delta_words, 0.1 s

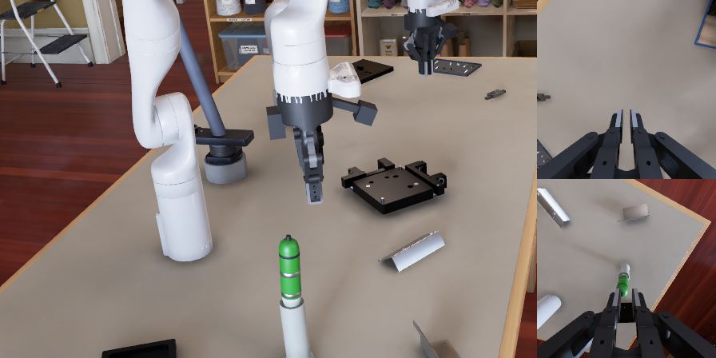R 2 535 1051, 0 100 0, 5 0 -100, 16. L 301 679 1898, 0 100 0, -83 0 -55, 10. Camera 851, -5 44 90, 99 12 0

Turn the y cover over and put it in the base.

R right 50 up 7 near 4 cw 12 L right 0
